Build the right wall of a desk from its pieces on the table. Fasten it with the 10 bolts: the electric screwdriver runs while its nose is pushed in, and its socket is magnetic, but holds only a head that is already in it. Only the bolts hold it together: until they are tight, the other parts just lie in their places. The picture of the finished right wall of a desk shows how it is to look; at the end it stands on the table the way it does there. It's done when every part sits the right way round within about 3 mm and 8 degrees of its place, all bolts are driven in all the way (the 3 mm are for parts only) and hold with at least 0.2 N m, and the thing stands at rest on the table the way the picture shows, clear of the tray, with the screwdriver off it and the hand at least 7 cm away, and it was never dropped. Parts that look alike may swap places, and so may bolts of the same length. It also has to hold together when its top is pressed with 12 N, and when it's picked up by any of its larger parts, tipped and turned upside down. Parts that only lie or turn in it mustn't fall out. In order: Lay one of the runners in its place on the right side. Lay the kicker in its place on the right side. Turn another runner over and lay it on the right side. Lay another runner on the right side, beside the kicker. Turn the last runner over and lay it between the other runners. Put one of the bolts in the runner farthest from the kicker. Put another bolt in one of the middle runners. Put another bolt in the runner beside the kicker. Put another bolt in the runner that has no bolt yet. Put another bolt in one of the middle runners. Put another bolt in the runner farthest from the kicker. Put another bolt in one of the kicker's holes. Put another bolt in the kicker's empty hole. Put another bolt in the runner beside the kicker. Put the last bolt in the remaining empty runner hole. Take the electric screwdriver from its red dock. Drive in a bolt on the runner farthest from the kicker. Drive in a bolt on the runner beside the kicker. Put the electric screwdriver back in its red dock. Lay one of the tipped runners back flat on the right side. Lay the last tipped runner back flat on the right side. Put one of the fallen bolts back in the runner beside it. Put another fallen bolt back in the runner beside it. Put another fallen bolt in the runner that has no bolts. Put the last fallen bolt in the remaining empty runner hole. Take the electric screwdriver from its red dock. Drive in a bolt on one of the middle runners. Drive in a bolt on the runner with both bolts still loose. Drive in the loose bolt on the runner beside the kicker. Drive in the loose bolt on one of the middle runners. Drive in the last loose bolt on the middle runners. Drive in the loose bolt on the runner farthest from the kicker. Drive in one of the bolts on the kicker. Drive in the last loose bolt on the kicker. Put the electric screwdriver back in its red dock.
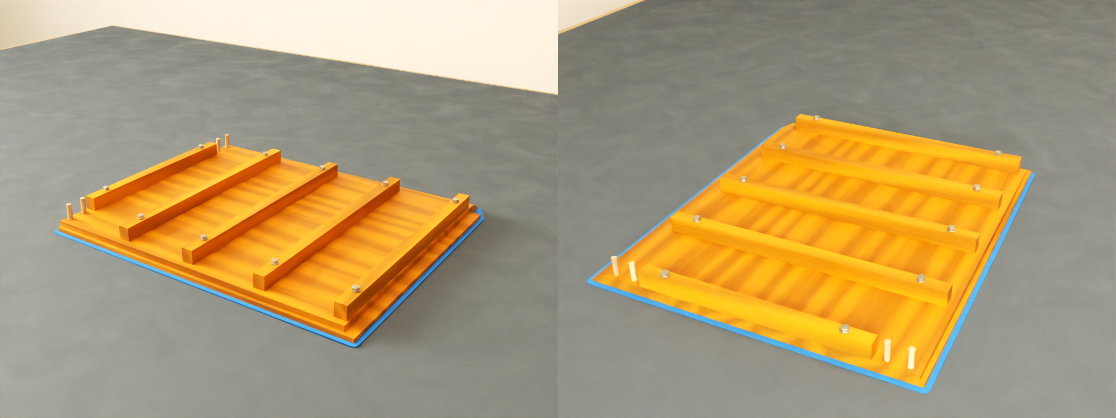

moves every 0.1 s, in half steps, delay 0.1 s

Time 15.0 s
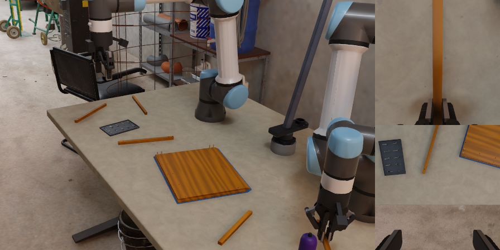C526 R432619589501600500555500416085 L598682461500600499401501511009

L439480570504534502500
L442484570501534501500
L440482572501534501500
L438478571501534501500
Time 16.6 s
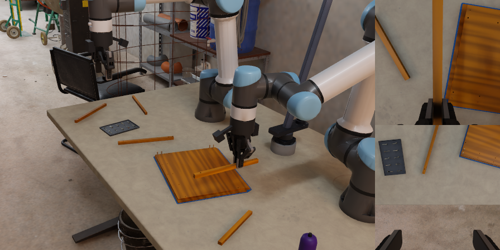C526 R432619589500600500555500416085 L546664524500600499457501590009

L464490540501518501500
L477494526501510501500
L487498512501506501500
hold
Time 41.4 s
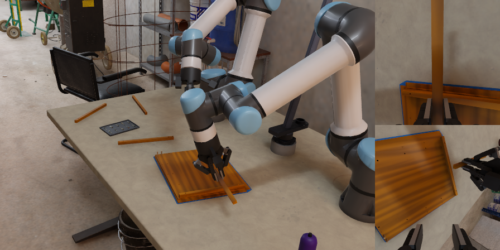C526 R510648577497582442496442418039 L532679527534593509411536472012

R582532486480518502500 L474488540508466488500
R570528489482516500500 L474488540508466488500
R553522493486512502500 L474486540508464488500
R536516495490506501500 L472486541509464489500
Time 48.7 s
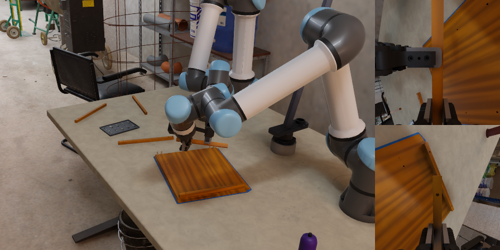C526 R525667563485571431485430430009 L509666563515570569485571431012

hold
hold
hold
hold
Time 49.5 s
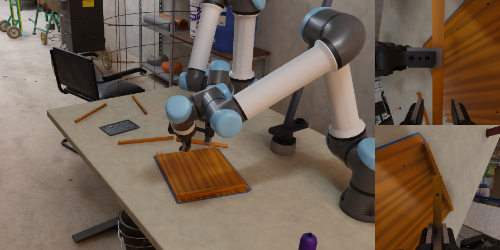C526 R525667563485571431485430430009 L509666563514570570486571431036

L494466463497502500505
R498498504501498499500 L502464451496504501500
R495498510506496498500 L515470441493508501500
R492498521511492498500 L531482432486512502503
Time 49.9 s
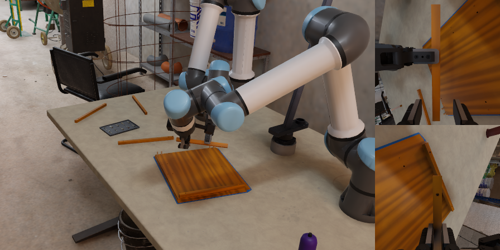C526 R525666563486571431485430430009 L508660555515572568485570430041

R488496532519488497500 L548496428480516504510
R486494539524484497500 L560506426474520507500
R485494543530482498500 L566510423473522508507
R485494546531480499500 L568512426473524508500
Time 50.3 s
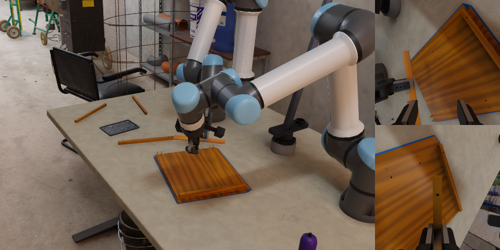C526 R523666569493579439491439421009 L518658539518581556474559424051

R485490546533480501500 L570512425471524510506
R485490546533482501500 L572510425472524511500
R483492547531482502500 L571510423472522514507
R482492548532480503500 L570510422472522514500
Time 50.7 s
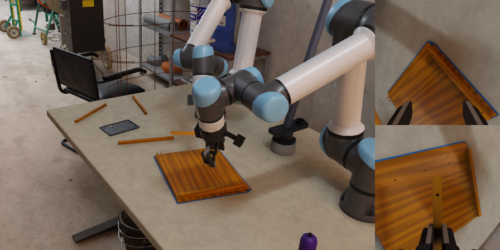C526 R520664579502591458503458409009 L532661523519591537457541420065

R482492546531480505500 L567510425472522514506
R482494546532480506500 L568510423474524515500
R480494547532480506500 L567510425475524517505
R481494541528482507500 L562512429476520516500
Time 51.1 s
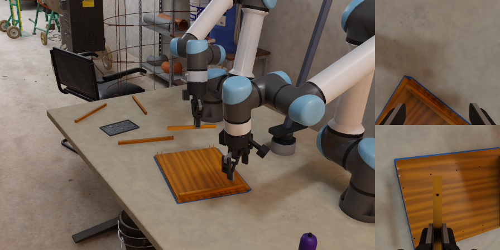C526 R516663590504598480518479404009 L547663506511598517440520423078

R482494534525486507500 L556510437478518514500
R487498525519490507500 L543508452484514512500
R492498515512492505500 L527506470490510506500
R497500508 L514504485494506502500
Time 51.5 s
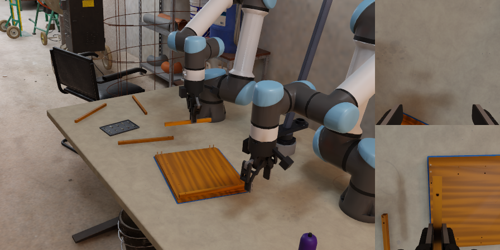C526 R513662598502600497529497404009 L559665492501600503429503430084

hold
R500500500501500501500
L500498500
hold
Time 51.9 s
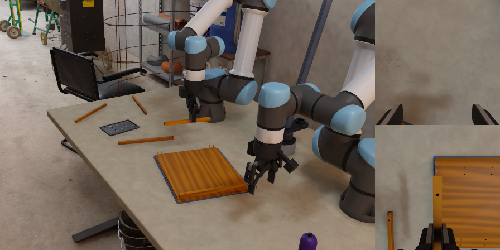C526 R512662599501600500531500405009 L560665490500600500427500432084

hold
hold
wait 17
R500506500
R499514501
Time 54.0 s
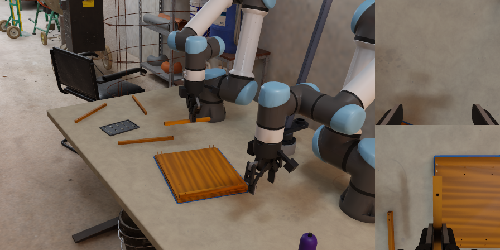C526 R512662599500600500531500405009 L560665490500600500427500432084

R499528501
R500540500
R501554501
R501562501
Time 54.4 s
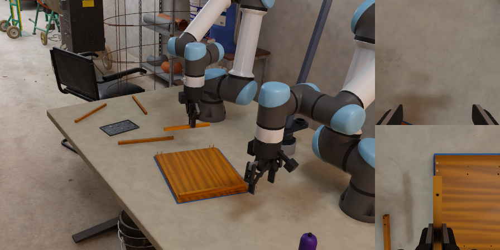C526 R512669599500600500531500405009 L560665490500600500427500432084

R500560500
R499552501
R499538501
R500524500
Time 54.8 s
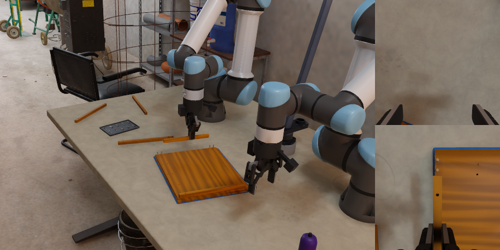C526 R512681599501600501531500405009 L560665491500600500427500432084

R501512499
hold
hold
hold
hold
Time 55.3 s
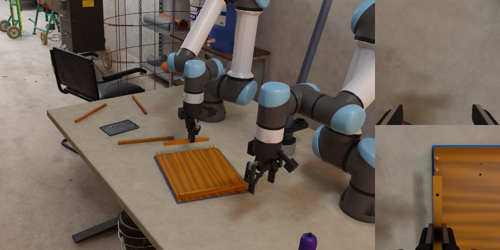C526 R512683599500600500531500405009 L560665490500600500427500432084

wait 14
R500502500
R499508501
R499516501
R500526500
R500532500
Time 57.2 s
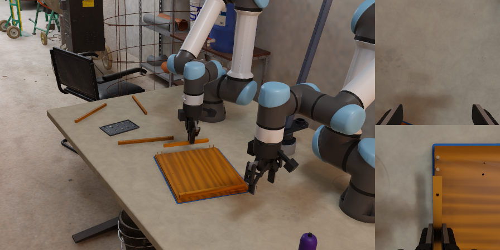C526 R512686599500600500531500405009 L560665490500600500427500432084

R500532500
R500526500
R500518500
R500510500
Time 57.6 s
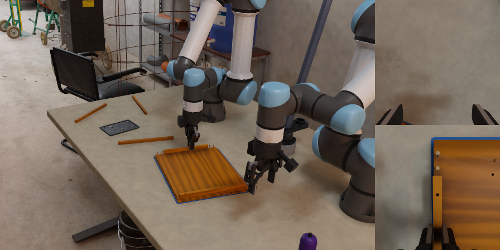C526 R512692599500600500531500405009 L560665491500600500427500432084

R500506500
R501504501
hold
hold
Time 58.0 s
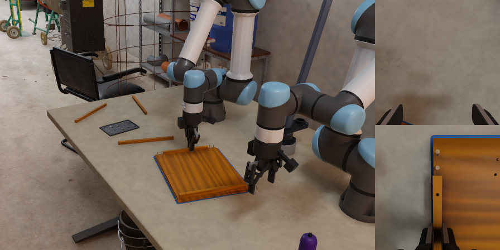C526 R512693599500600500531500405009 L560665490500600500427500432084

hold
hold
hold
hold
hold
hold
R503502500
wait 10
R503502500500500500517
hold
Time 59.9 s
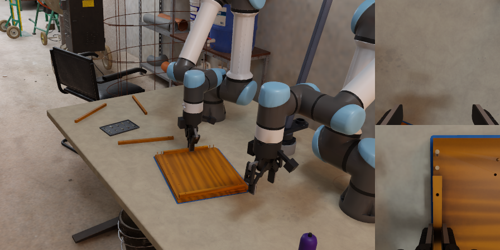C526 R512693599500600500531500405009 L560665490500600500427500432084

hold
hold
R500496500
R499492499
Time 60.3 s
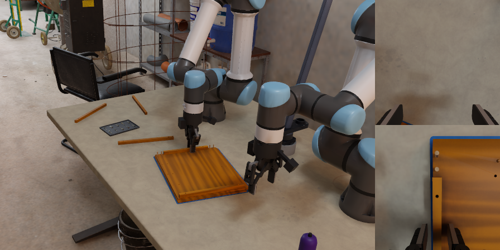C526 R513693599500600500531500405026 L560665490500600500427500432084

R497484500500500500504
R499476501
R501468501500500500516
R501460501
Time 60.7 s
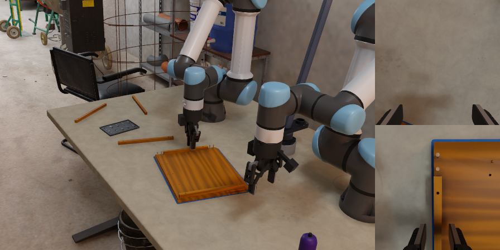C526 R512689599500600500531500405039 L560665490500600500427500432084

R500454500500500500520
R500454500
R500458500501500499514
R500464500
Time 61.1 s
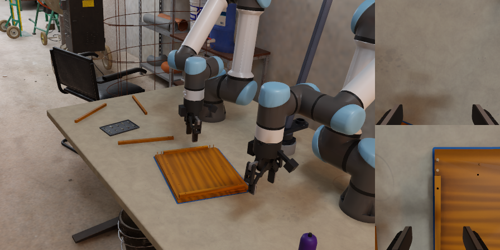C526 R512680600500600500531500405073 L560665490500600500427500432084

R500474497500500500504
R501482499
R500490500
hold
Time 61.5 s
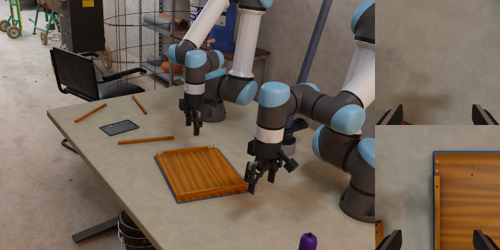C526 R513674599500600499531500405085 L560665490500600500427500432084

hold
hold
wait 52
R496502501500502500500
R487504503500506500500
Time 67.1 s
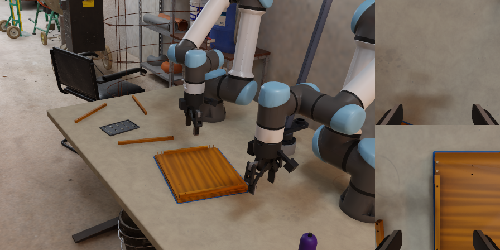C526 R512674599500600500531500405085 L560665490500600500427500432084

R474510507501514499500
R461518510501522499500
R448524514500530500500
R441526515499534501500
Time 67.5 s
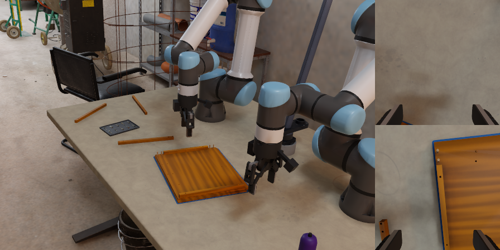C526 R506677601501600500518500402085 L560665490500600500427500432084

R437528516501536501500
R434528516501536501500
R438524515500534503500
R445520514499530501500
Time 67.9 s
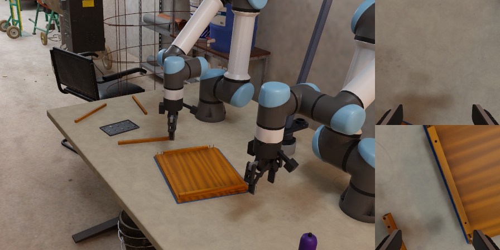C526 R492683605501600500491500400085 L560665491500600500427500432084

R460514512500522500500
R473508508501516501500
R484504503
hold
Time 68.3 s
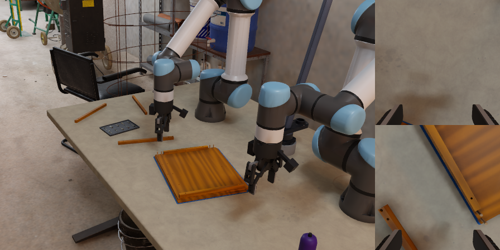C526 R484686607501600500476500403085 L560665490500600500427500432084

hold
R501500501500502500500
hold
R500500500
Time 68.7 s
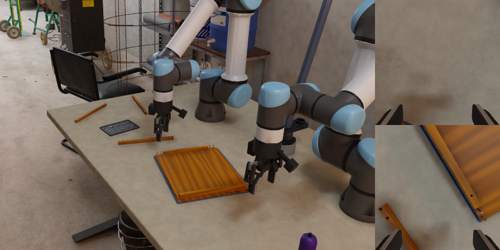C526 R484686607500600500475500403085 L560665490500600500427500432084

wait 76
R500494500
R500486500
R499484499
R499488499
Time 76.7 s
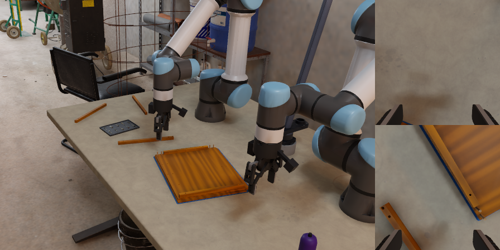C526 R484684607500600500475500403085 L560665490500600500427500432084

hold
R499504499
R499512499
R497516500
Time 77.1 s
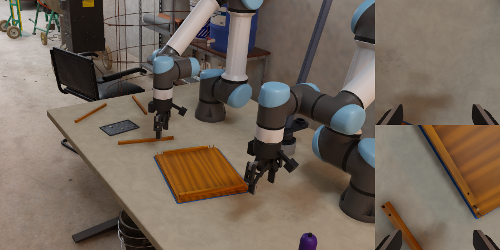C526 R483684607500600500475500403085 L560665490500600500427500432084

hold
hold
R500500500
hold
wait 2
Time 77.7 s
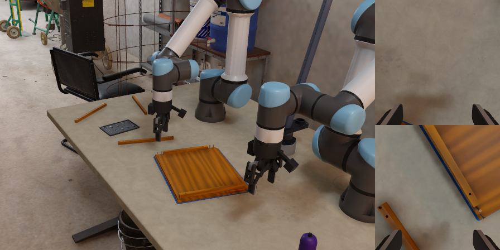C526 R483685607500600500475500403085 L560665490500600500427500432084

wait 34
R500500500500498500497
R500502503500496500500
R497502505500494500490
R491504514500488500500
R487504522500480500489
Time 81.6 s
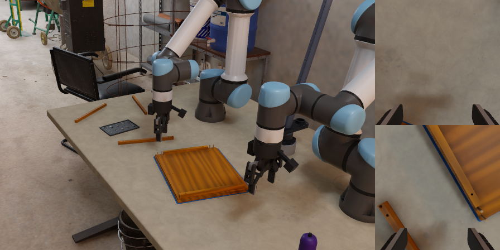C526 R483686607500600500478500403073 L560665490500600500427500432084

R484506530500474500500
R478506533500468500488
R477506534501468501500
R477504534501468501492
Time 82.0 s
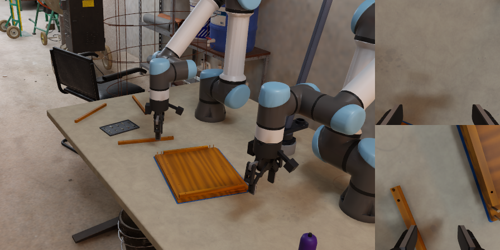C526 R479687613501600500497500400047 L560665490500600500427500432084

R480506531500470500500
R483512529500472500494
R487518522501478501500
R491522514501486501500
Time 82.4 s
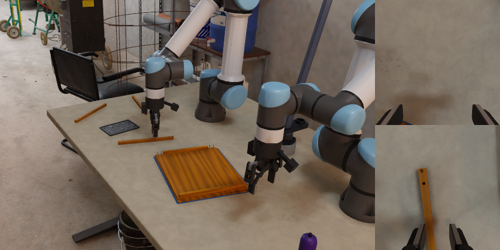C526 R475689620501600499520499402032 L560665490500600500427500432084

R494524508501492501500
R497526505
R500520503500500500500
R500512500500500500503
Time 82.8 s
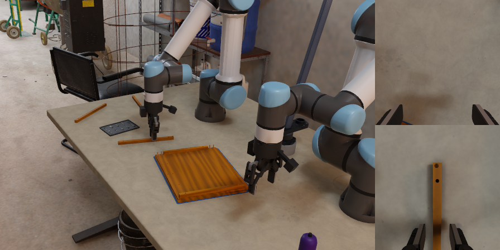C526 R473694622500600500527500404032 L560665490500600500427500432084

R499506499
R500502500500500500495
hold
R500500500500502500468
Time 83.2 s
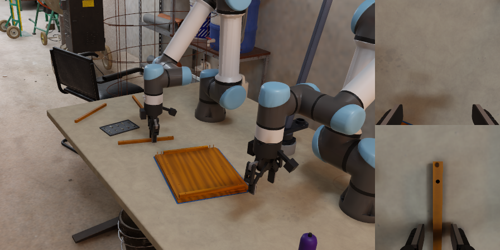C526 R473696622500600500528500404032 L560665490500600500427500432084

hold
R500500500500500500500
hold
hold
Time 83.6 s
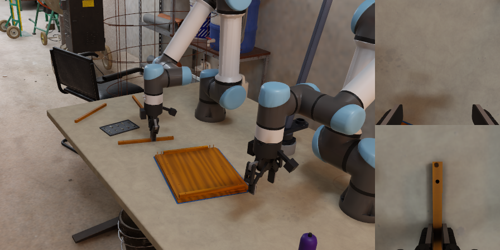C526 R473696622500600500527500404010 L560665490500600500427500432084

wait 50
R500494500 L497494503501498499500
R500484500 L491486508504494496497
R501468492496500498500 L483472517510490491500
R500452482492500497500 L477460528515488487496
R501442465485502495500 L468448536519484483500
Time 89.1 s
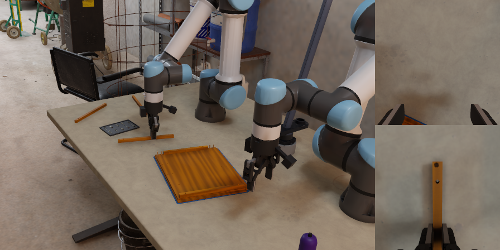C526 R473692622500600499527499404010 L558662493504600504430505429081

R502436448475504493500 L459438541522480480496
R503434434469504490500 L455434545527478479500
R502434426465504491500 L455436548528480480495
R503434422464504489500 L456438547529480482500
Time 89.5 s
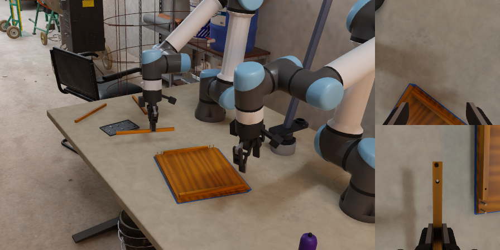C526 R474678611504598483524482405010 L550649501515597520442525422072

R502432421461504489500 L456436547529478482495
R499434421461502489500 L455436545531478483500
R496434420461504492500 L455436545531478486496
R499432421461504492500 L456436544532480488500
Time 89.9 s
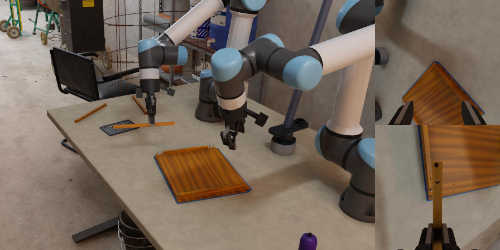C526 R474664594510590458520457412010 L541635512522588541459547422062

R503430422461504492500 L456434544532480488495
R505430424461504492500 L455436543532478488500
R507432430461504492500 L456436544533478489495
R519432440459504490500 L455434545535478491500
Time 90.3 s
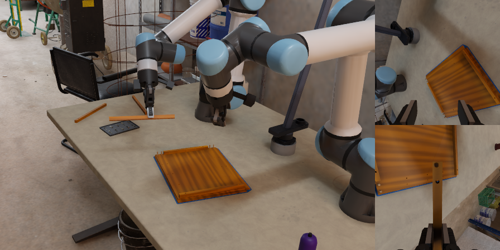C526 R474649577512575435514434426010 L532621521521575562476566428053

R533432452459504493500 L455432545536478492495
R549432470459504493500 L456432544534478494500
R563430484459504493500 L454432541536478495495
R571430493461502495500 L451432541536480498500
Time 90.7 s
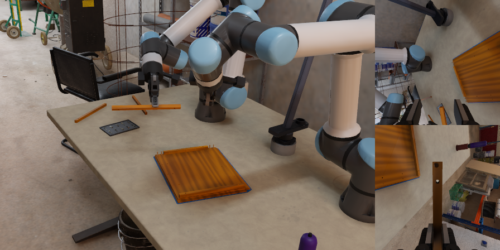C526 R480634567512553416508415447010 L522606531514557581491582443043

R575432495461502495500 L451434541536480498496
R577432496459502493500 L455436540531480499500
R578434495459502493500 L461444535528482499500
R578434495461500495500 L473458527523486501500
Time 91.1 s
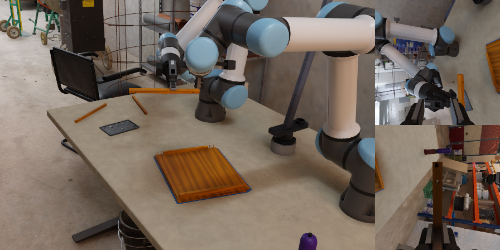C526 R496619566510528405503404472010 L512592540502537593499593463035

R575436497461500495500 L482474516515490502500
R577434499459500496500 L491488508508494501500
R582430499459500496500
R575434500462500496500
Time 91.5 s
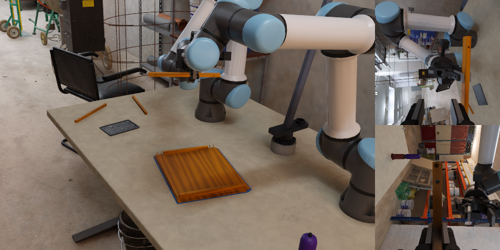C526 R512604565507501400500400499010 L508585545495527596502596473035

R565442501466502498500
R548456503473502497500
R531472502482500497500
R516486500
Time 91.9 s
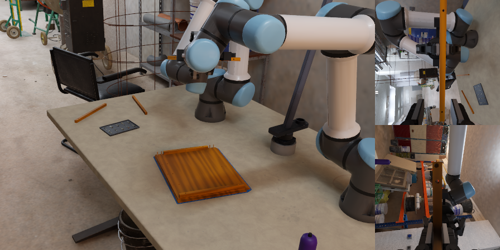C526 R526592565505478403499402522010 L508585545495526596502596474035

R504496499497500500500
hold
hold
hold
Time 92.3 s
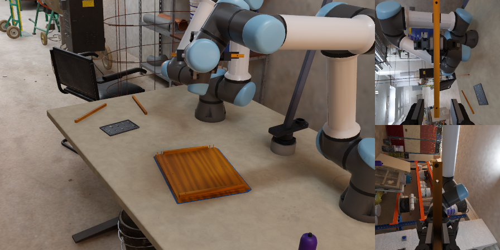C526 R528590565506474403498403525010 L508585545495526596502597474035

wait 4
L499500501
L501500507
L503502513
L506506524
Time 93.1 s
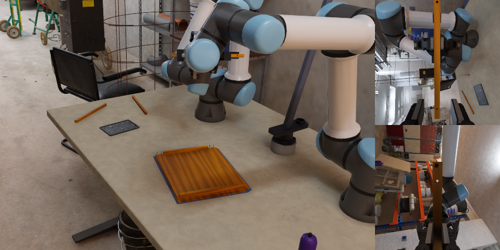C526 R528590565506475403498403525010 L508585546495526596502597474035

L508508536500500500503
L509508543
L507510544500500500496
L505510539
